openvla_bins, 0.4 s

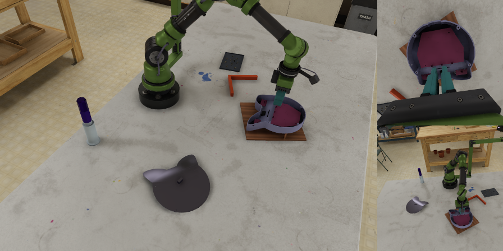R 327 -92 1103, -4 70 72, -34 66 -67, 13. Camera 811, 1 -71 -70

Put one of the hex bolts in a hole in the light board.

111 97 166 130 99 90 34
